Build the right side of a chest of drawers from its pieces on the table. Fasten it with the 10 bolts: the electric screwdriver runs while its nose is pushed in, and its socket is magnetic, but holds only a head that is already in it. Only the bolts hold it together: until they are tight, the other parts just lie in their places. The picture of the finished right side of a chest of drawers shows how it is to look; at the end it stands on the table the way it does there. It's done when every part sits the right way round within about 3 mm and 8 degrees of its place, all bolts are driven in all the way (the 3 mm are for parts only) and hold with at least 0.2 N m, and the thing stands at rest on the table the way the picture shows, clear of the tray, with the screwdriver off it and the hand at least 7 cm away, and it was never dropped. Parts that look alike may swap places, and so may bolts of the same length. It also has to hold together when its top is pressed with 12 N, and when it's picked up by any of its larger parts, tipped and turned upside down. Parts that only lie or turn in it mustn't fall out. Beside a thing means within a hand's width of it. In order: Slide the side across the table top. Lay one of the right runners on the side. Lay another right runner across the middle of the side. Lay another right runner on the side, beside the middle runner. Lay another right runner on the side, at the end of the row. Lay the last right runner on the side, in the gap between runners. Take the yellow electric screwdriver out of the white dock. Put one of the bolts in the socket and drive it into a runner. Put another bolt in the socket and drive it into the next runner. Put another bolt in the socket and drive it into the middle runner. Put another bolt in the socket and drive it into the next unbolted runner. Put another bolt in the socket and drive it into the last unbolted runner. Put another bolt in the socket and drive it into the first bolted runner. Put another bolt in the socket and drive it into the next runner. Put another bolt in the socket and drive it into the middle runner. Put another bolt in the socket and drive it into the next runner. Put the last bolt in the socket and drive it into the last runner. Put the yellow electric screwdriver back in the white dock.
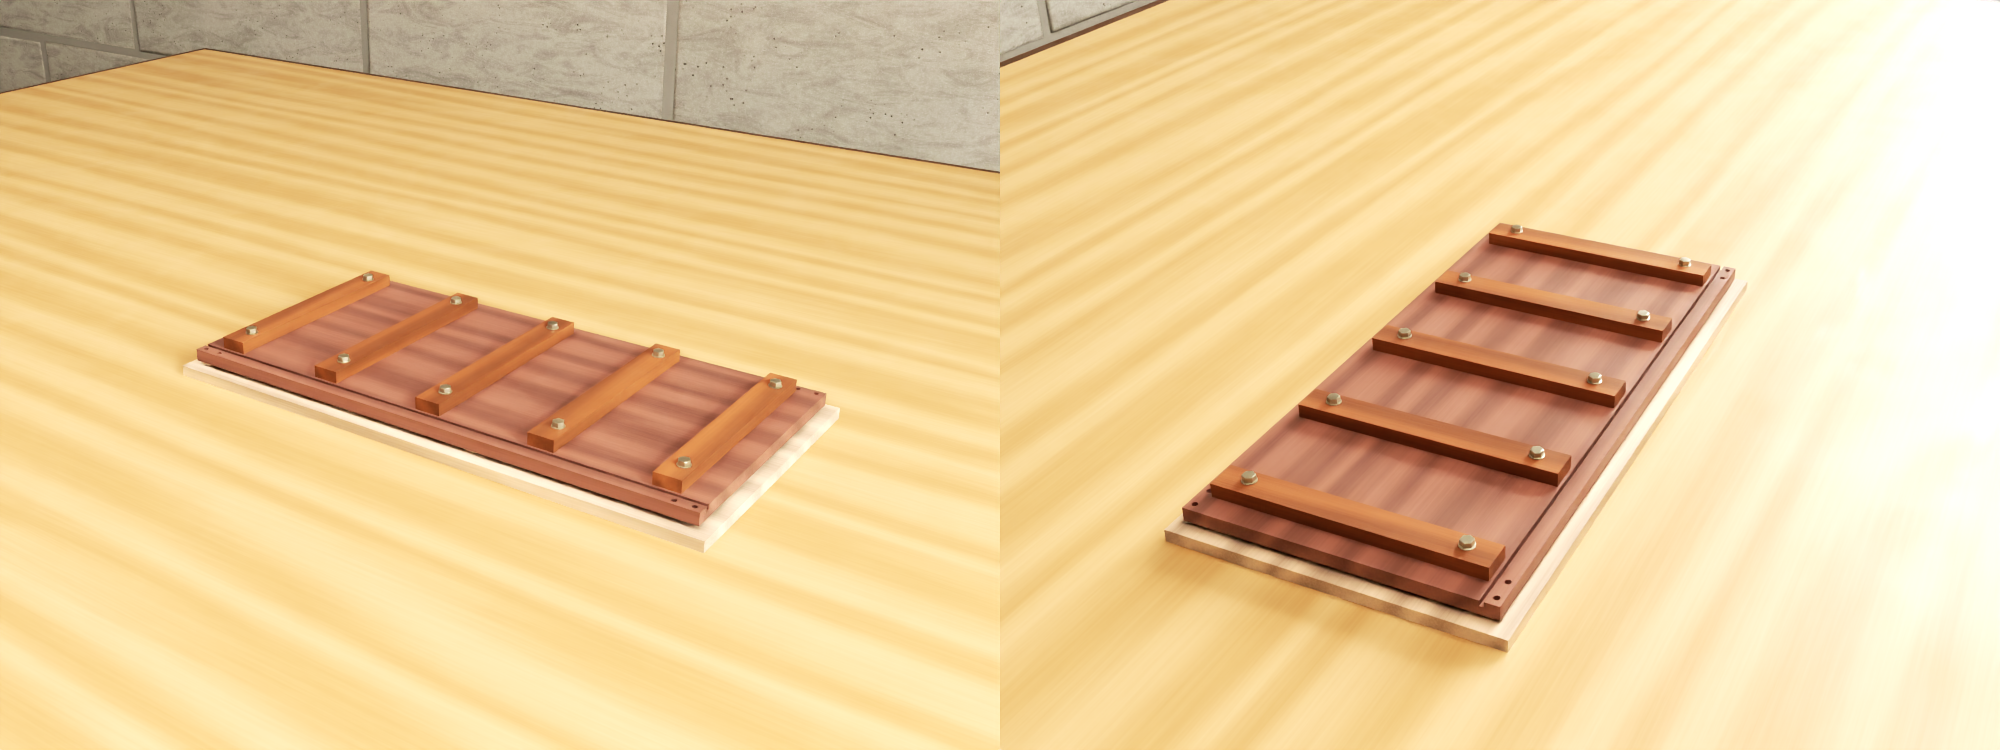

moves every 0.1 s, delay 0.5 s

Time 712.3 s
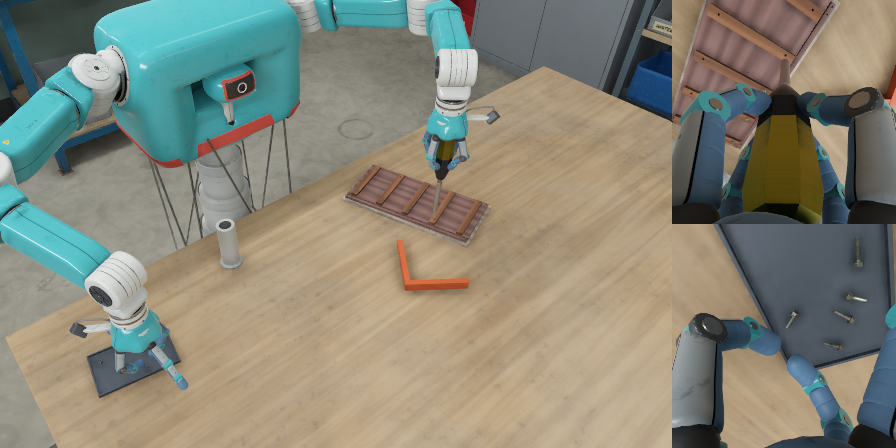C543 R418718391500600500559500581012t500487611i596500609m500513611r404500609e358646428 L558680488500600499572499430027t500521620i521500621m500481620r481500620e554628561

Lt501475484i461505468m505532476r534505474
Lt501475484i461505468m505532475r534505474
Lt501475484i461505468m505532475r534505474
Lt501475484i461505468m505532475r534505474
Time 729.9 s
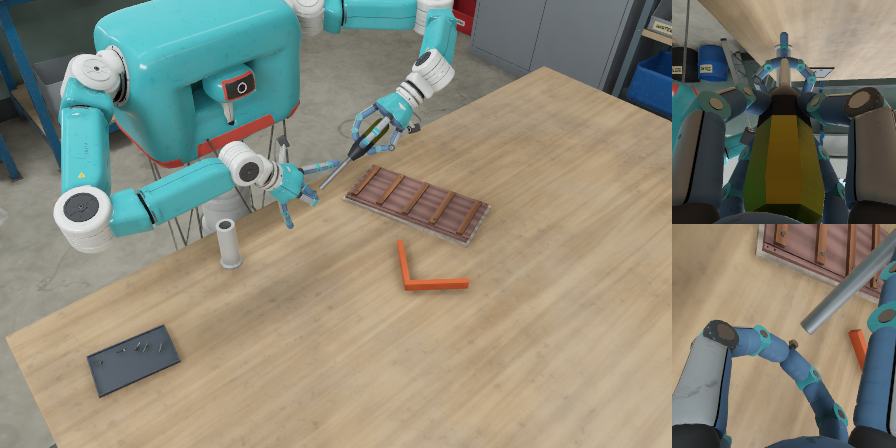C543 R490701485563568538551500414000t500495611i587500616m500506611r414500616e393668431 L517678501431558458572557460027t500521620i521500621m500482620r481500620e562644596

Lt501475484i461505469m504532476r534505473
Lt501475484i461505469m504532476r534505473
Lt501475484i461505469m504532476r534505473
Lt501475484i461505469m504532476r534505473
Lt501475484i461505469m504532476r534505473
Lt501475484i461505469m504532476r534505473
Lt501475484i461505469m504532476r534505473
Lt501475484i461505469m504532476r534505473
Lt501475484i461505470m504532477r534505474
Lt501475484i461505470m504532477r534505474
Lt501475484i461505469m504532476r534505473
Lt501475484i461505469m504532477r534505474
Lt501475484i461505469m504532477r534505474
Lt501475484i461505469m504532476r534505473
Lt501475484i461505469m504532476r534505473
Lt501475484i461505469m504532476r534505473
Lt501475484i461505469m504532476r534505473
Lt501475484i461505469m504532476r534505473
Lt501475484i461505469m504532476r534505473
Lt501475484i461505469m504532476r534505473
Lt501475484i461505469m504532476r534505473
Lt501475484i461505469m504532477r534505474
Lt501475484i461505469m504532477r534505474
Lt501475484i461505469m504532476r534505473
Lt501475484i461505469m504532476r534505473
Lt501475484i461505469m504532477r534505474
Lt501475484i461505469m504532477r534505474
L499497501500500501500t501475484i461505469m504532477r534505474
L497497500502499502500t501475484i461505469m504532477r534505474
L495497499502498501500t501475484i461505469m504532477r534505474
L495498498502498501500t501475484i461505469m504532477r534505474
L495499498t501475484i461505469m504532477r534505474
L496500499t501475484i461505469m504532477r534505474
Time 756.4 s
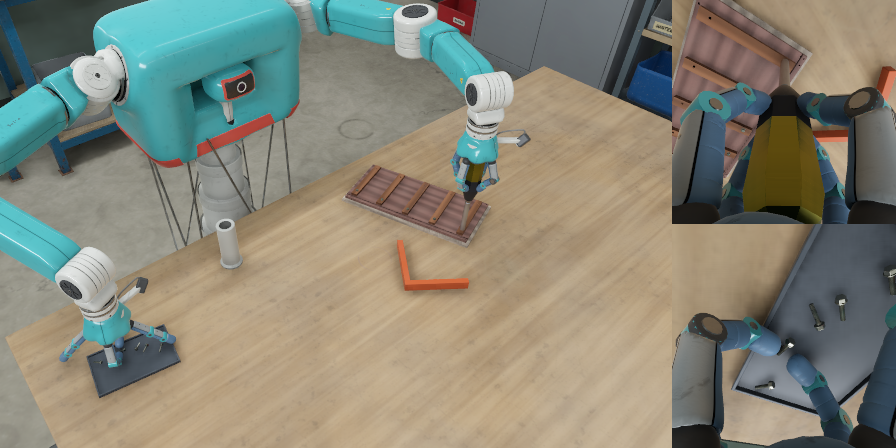C543 R401724399500600500521500402011t500488610i596500609m500512611r404500609e342647434 L573687479500600499571499430027t500521620i521500621m500481620r481500620e546634547

Rt500499501 Li461505470m503533476r535505472
R500500499t500504501i499500501m500496501 Li461505470m503533476r535505472
Li461505470m503533476r535505473
Rt500505500m500495500 Li461505470m503533476r535505473
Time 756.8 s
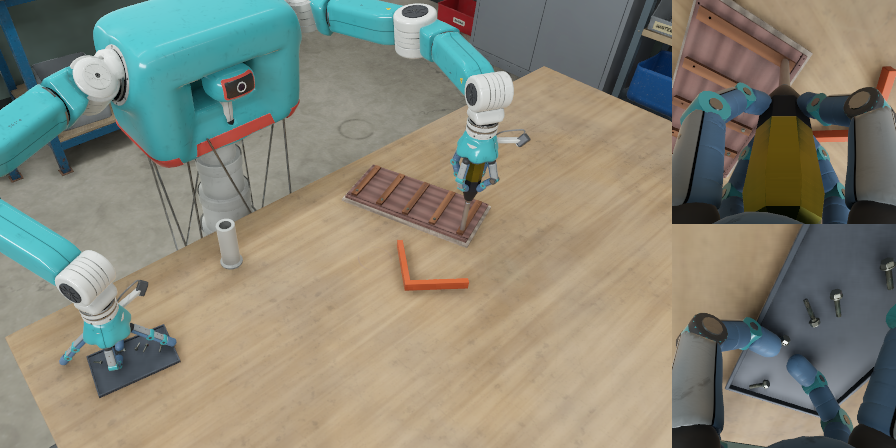C543 R401725398500600500521500402011t500488610i597500608m500512611r404500609e343647434 L573687479500600499571499430027t500521620i521500621m500481620r481500620e546634547

Rt500505500m500495500 Li461505470m503533476r535505472
Rt500505500m500495500 Li461505470m503533476r535505472
Rt500501500m500499500 Li461505470m503533476r535505472
Rt500501498i498500501m500497497r501500501 Li461505470m503533476r535505472
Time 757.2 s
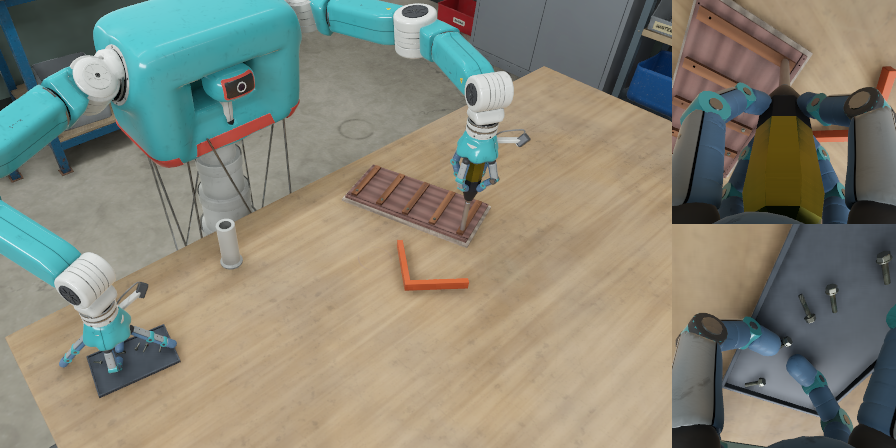C543 R402725397500600500521500402010t500488611i597500608m500512611r404500609e343648434 L573687479500600499571499430027t500521620i521500621m500481620r481500620e546634547

Rt500502497i496500504m500495496r505500504 Li461505470m503533476r535505472
Ri494500505 Li461505470m503533476r535505472
Rt500503498i494500505r505500504 Li461505470m503533476r535505472
Rm500495497r505500504 Li461505470m503533476r535505472
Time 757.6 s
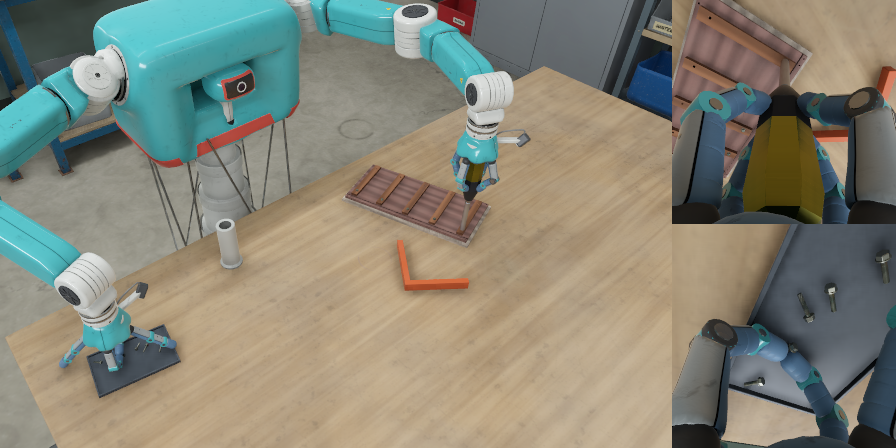C543 R402725397500600500521500402000t500494611i597500608m500506611r404500609e343648433 L573687479500600499571499430027t500521620i521500621m500481620r481500620e546634547

R499498500m500496498r505500504 Li461505470m503533476r535505472
R499496500t500503499r506500504 Li461505470m503533476r535505472
R500493500t500502499m500497498r504500503 Li461505470m503533476r535505472
R500490501i495500504 Li461505470m503533476r535505472
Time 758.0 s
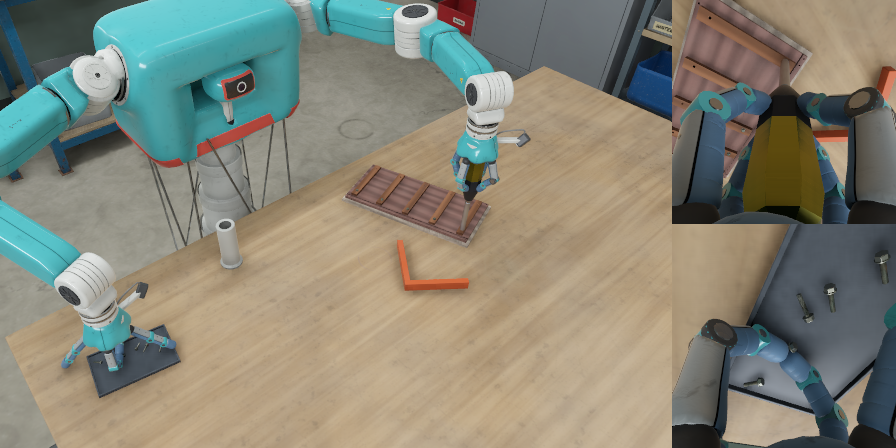C543 R402725397501600500521500402000t500494610i596500609m500506610r407500611e343648434 L573687479500600499571499430027t500521620i521500621m500481620r481500620e546634547

R500488501i495500504 Li461505470m503533476r535505472
R500488500r499500499 Li461505470m503533476r535505472
R500490499i499500500r498500498 Li461505470m503533476r535505472
R500492500i502500499 Li461505470m503533476r535505472
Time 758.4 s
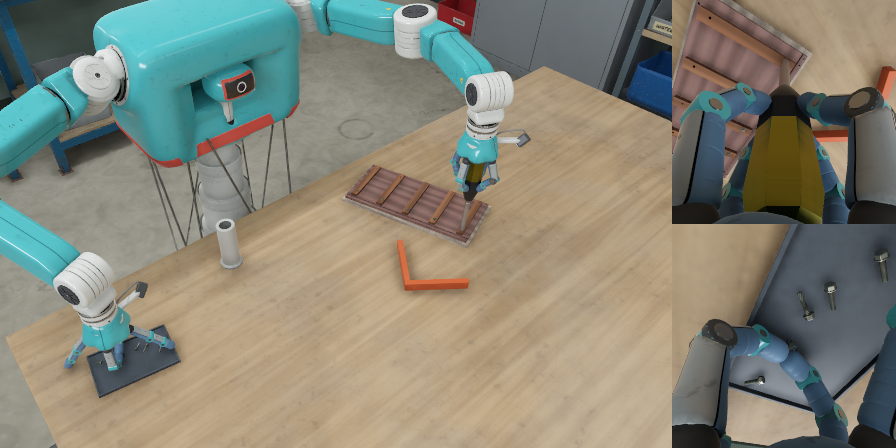C543 R402724397501600500521500402000t500494610i593500611m500506611r413500616e343647434 L573687479500600499571499430027t500521620i521500621m500481620r481500620e546634547

R500495500r501500500 Li461505470m503533476r535505472
Rr501500501 Li461505470m503533476r535505472
Rt500501499 Li461505470m503533476r535505472
Ri503500498 Li461505470m503533476r535505472
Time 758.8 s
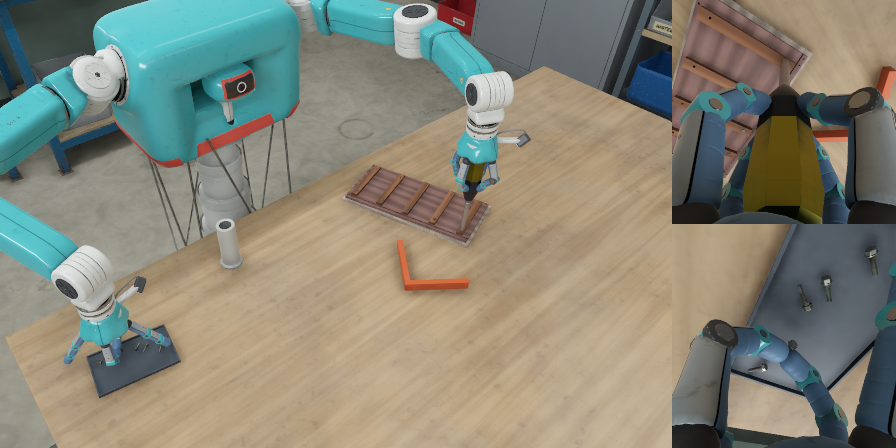C543 R402721397500600500521500402000t500495611i588500615m500506611r415500617e343646434 L573687479500600499571499430027t500521620i521500621m500481620r481500620e546634547

Li461505470m503533476r535505472
Rr499500499 Li461505470m503533476r535505472
Li461505470m503533476r535505472
Li461505470m503533476r535505472
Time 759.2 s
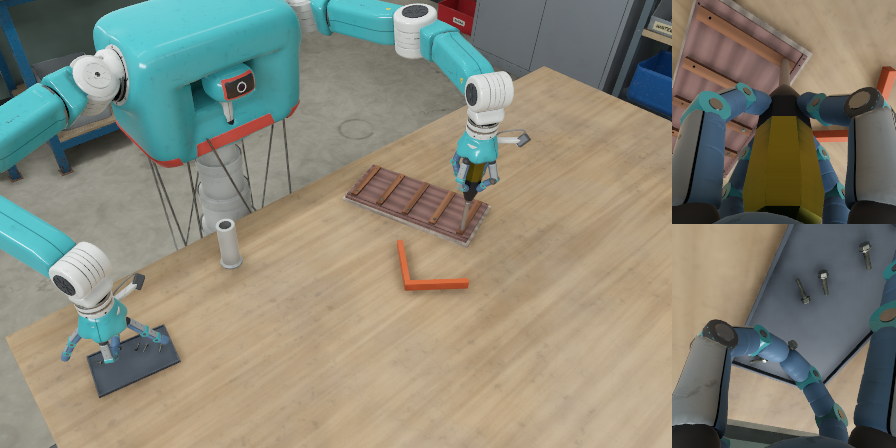C543 R401719397500600500521500402000t500495611i587500616m500506611r414500616e343645434 L573687479500600499571499430027t500521620i521500621m500481620r481500620e546634547

Li461505470m503533476r535505472
Li461504470m503533476r535505472
Li461504470m503533476r535505472
Rr501500500 Li461504470m503533476r535505472
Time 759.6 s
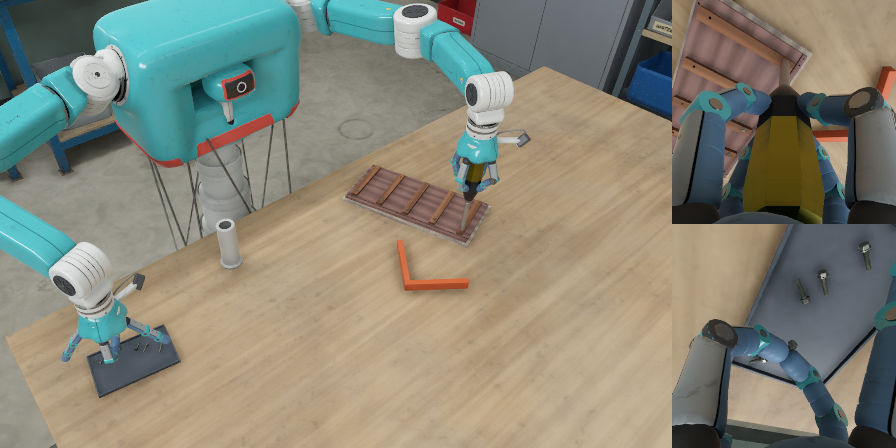C543 R401719397500600500521500402000t500494611i590500614m500506611r414500617e343645434 L573687479500600499571499430027t500521620i521500621m500481620r481500620e546634547

Li461504470m503533476r535505472
Li461504470m502533476r535505472
Li461504470m502533476r535505472
Li461504470m502533476r535505472
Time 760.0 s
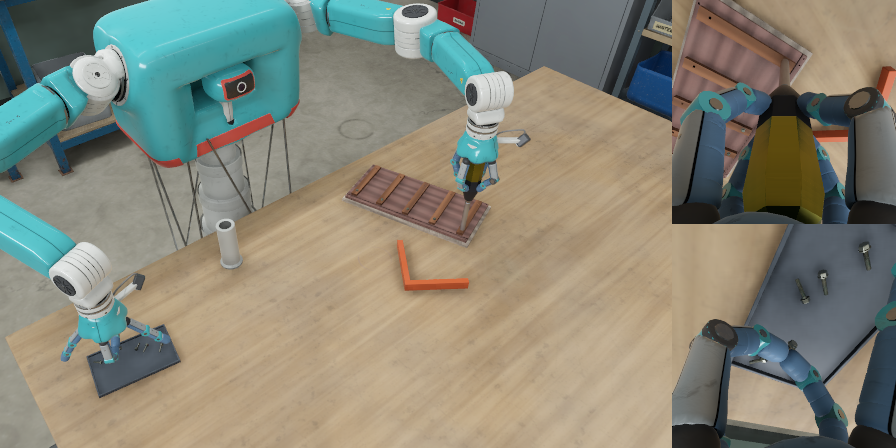C543 R402719397500600500521500402000t500494611i590500614m500506611r413500616e343645434 L573687479500600499571499430027t500521620i521500621m500481620r481500620e546634547

Li461504470m502533476r535505472
Li461504470m502533476r535505472
Li461504470m502533476r535505472
Li461504470m502533476r535505472
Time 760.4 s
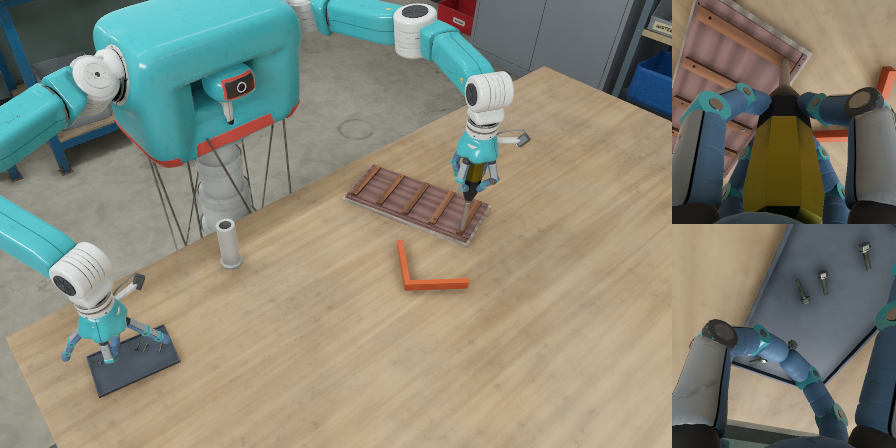C543 R402719397500600500521500402000t500494611i590500614m500506611r414500616e343645434 L573687479500600499571499430027t500521620i521500621m500481620r481500620e546634547

Li461504470m502533476r535505472
Li461504470m502533476r535505472
Li461504470m502533476r535505472
Li461504470m502533476r535505472
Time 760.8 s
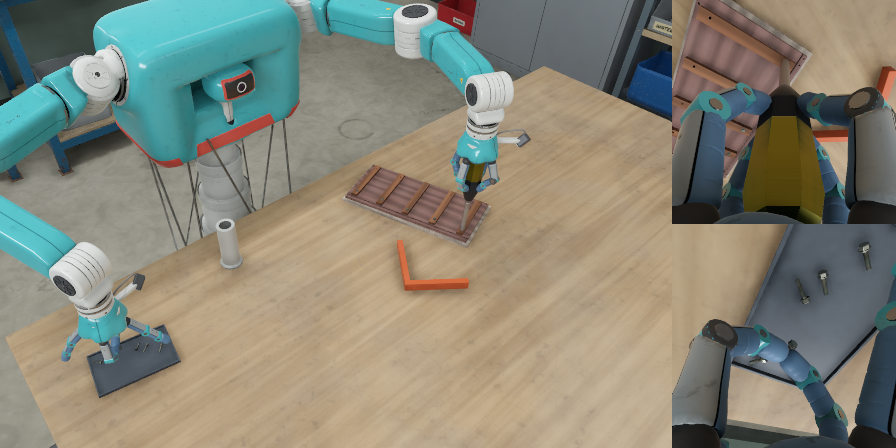C543 R402719397500600500521500402000t500494611i590500614m500506611r414500616e343645434 L573687479500600499571499430027t500521620i521500621m500481620r481500620e546634547

Li461504470m502533476r535505472
Li461504470m502533476r535505472
Li461504470m502533476r535505472
Li461504470m502533476r535505472
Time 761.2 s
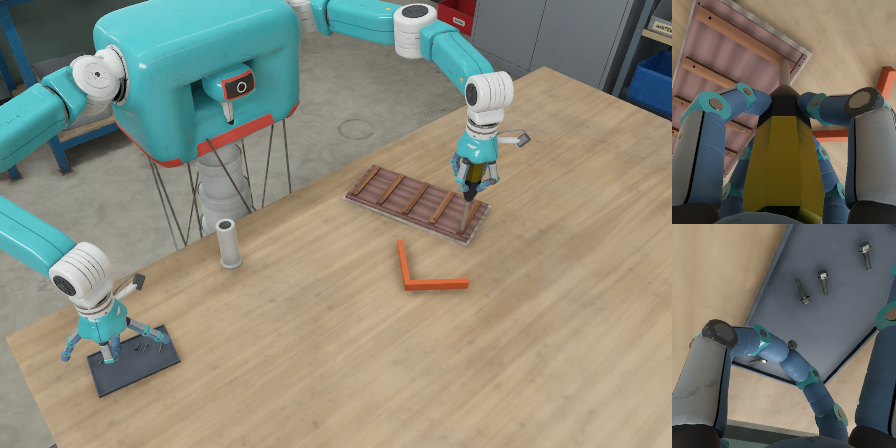C543 R402719397500600500521500402000t500494611i590500614m500506611r414500616e343645434 L573687479500600499571499430027t500521620i521500621m500481620r481500620e546634547

Li461504470m502533476r535505472
Li461504470m502533476r535505472
Li461504470m502533476r535505472
Li461504470m502533476r535505472
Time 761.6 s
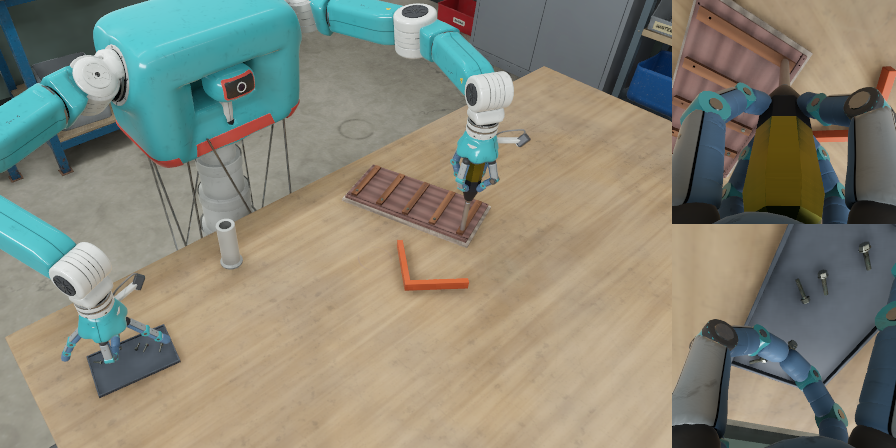C543 R401719397500600500521500402000t500494611i590500614m500506611r414500616e343645434 L573687479500600499571499430027t500521620i521500621m500481620r481500620e546634547

Li461504470m502533476r535505472
R500498500 Li461504470m502533476r535505472
R500496501 Li461504470m502533476r535505472
R500492501 L499503501501500500500i461504470m502533476r535505472
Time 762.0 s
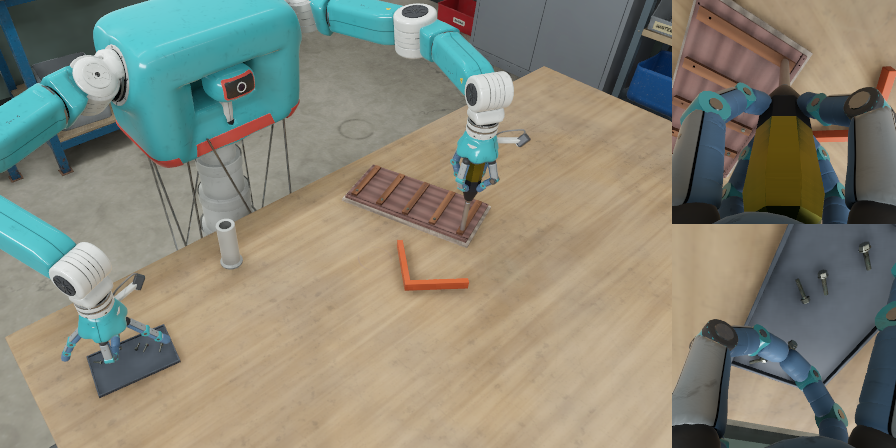C543 R401719397500600500521500402000t500494611i590500614m500506611r414500616e343645434 L573687479500600499571499430027t500521620i521500621m500481620r481500620e546634547

R501484501 L499502501i461504470m502533476r535505472
R503477503500500499500 L500500502i462504470m502533476r535505472
R508469508501499498500 L501500503499500502500i462504470m502533476r535505472
R513465514502498497500e499484501 L502500504498500503500i462504470m502533476r535505472
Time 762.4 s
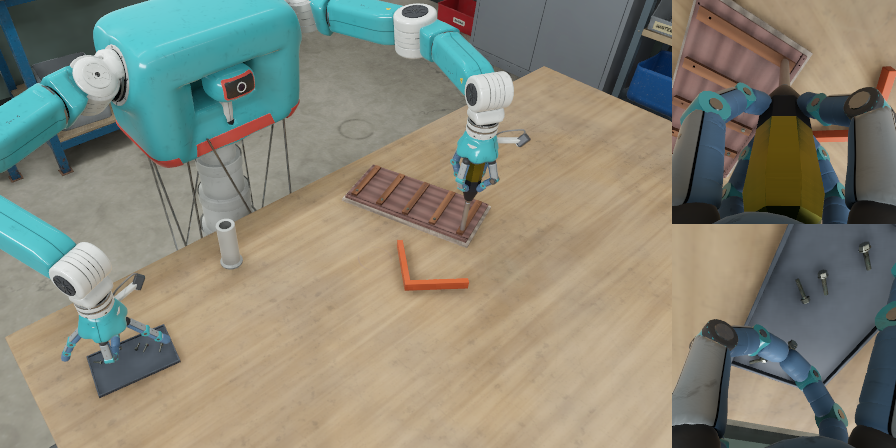C543 R401719397500600500521500402000t500494611i590500614m500506611r414500616e343645434 L573687479500600499571499430027t500521620i521500621m500481620r481500620e546634547

R520465521503498495500 L504500507496500504500i461504470m502533476r535505472e509503512
R525467526503498494500 L506500509494500505500i461504470m502533476r535505472
R527470530504497494500 L508502510493500506500i461504470m502533476r535505472
R528469530504497493500 L508501509493500506500t500476485i462504470m502533476r535505472
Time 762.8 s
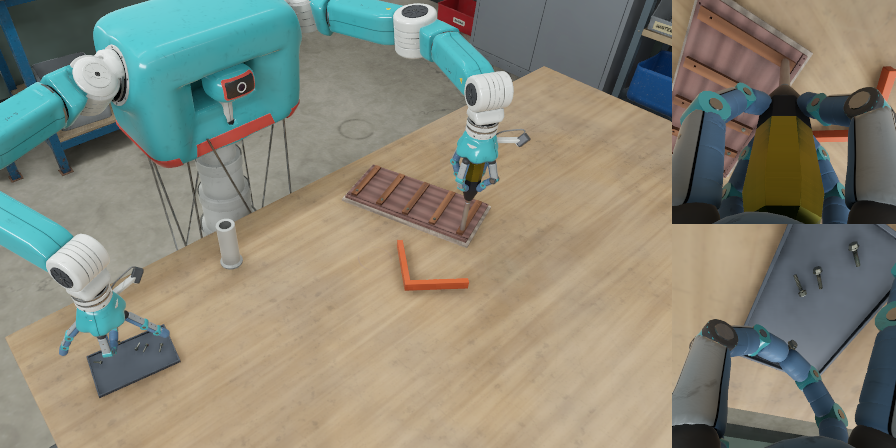C543 R402715397500600500521500402000t500494611i590500614m500506611r414500616e342642434 L573687479500600500571500430027t500521620i521500621m500481620r481500620e546634547

R529471530504496493500e508493497 L507503510493500506500i462504470m502533476r535505472
R530472529504496493500 L507503510492500506500i462504470m502533476r535505472
R529471528504497493500 L507504511492500507500i462504470m502533476r535505472
R529471528504497493500 L507503510493500507500i462504470m502533476r535505472
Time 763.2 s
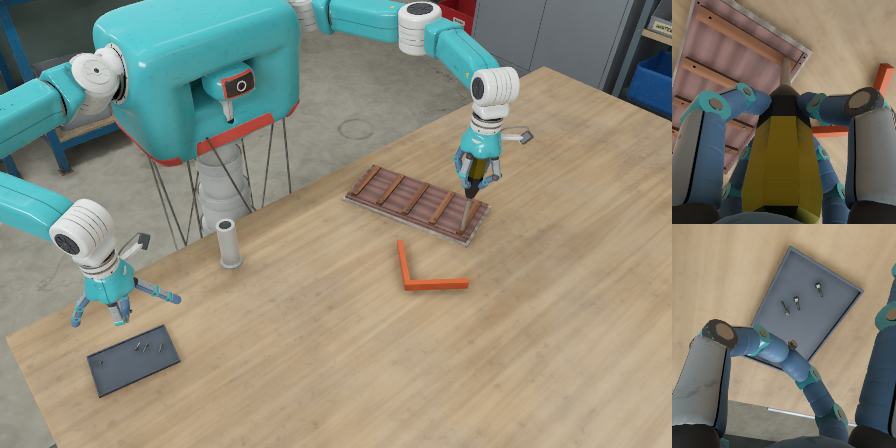C543 R410700406507600504524502403000t500494611i590500614m500506611r414500616e341637435 L574686481495600494572499430027t500521620i521500621m500481620r481500620e549635551

R529474529504497492500 L507504510493500506500i462504470m502533476r535505472
R530478529504497492500 L506505510492500506500i462504470m502533476r535505472
R530484530504497492500 L505504510492500506500i462504470m502533476r535505472
R531489532504497492500 L505501509493500506500i462504470m502533476r535505472
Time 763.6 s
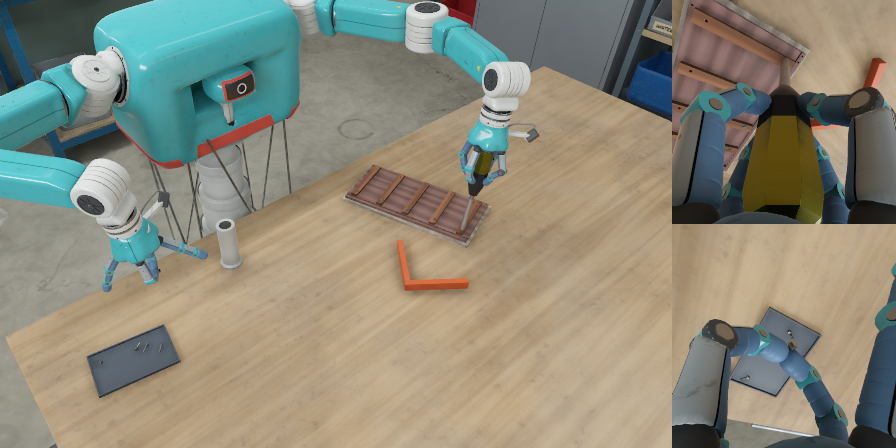C543 R423688418517598510529504404000t500494611i590500614m500506611r414500616e345635433 L577687484486598483572498430027t500521620i521500621m500481620r481500620e554638559

R532494534504497491500e520506493 L505497508494500506500i461504470m502533476r535505472
R533497535503496490500 L504492506495500505500i461504470m502533476r535505472
R533499537503496490500 L503486505496500503500i461504470m502533475r535505472
R533500537503497491500 L499483504497500503500i461504470m502533475r535505472
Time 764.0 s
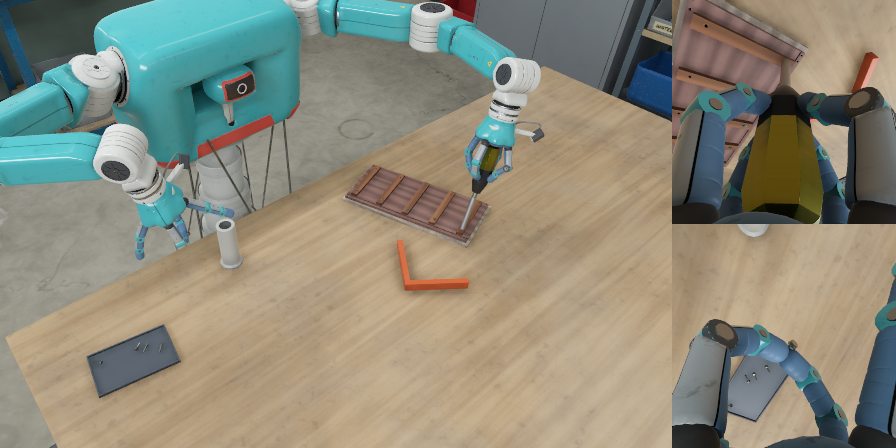C543 R436677430527595516534506406000t500494610i590500614m500506611r414500616e351635431 L580688488477593472572497431027t500521620i521500621m500481620r481500620e557641567

R534499535504497491500 L493483505499499504500i461504470m502533475r535505472
R534498535503497491500 L486485506500497505500i461504470m502533475r535505472
R533498535503497490500e531510497 L478489508501496507500i461504470m502533475r535505472
R533499536503497490500 L472492509502495510500i461504470m502533475r535505472e504499520
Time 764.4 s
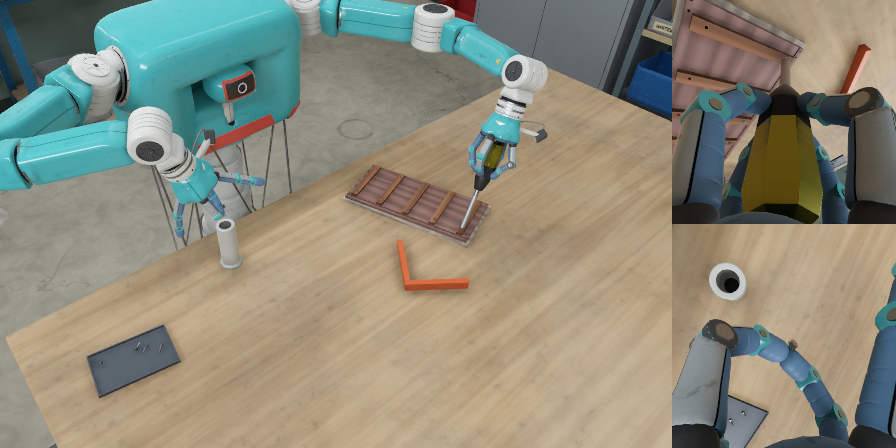C543 R451674445537590522540506408000t500494610i590500614m500506611r414500616e359638428 L583688491470588464572496431027t500521620i521500621m500481620r481500620e559643571

R533501534503497491500 L468495510502494512500i461504470m502533475r535505472
R532504533502497491500 L466494510502493513500i461504470m502533475r535505472
R526517527502498492500 L464499513503494513500i461504470m502533475r535505472
R522527520502499494500 L465497513503494513500i461504470m502533475r535505472
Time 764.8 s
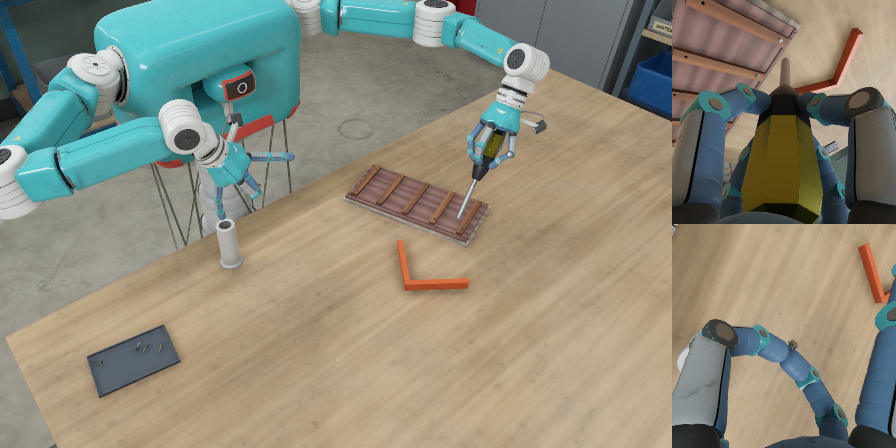C543 R466674460548583529545505411000t500494610i590500614m500506611r414500616e372643425 L580682493466586461574499433027t500521620i521500621m500481620r481500620e560641575

R516536515501499495500t500501500 L464496512503494513500i461504470m502533475r535505472
R511541513501499496500 L463497512503495513500i461504470m502533475r535505472
R507540511501499497500 L463498513503495513500i461504470m502533475r535505472
R506533509 L464498513504495513500i461504470m502533476r535505472
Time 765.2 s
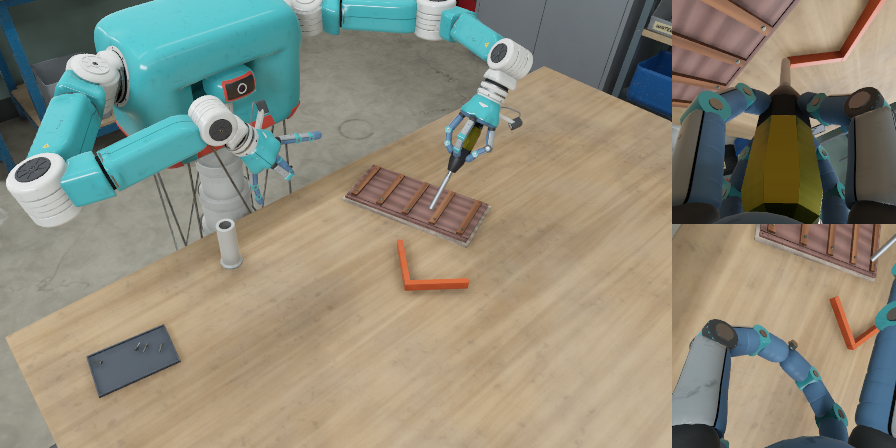C543 R481675475557575534549503413000t500494610i590500614m500505611r414500616e386648425 L567680497456580460578513439027t500521620i521500621m500481620r481500620e562642584

R504520506500500498500 L464498513504495513500i461504470m502533476r535505472
R501510504 L465498512504495512500i461504470m502533475r535505472
L467496509504496511500i461504470m502533475r535505472
R499500501 L469495504503497509500i461504470m502533475r535505472
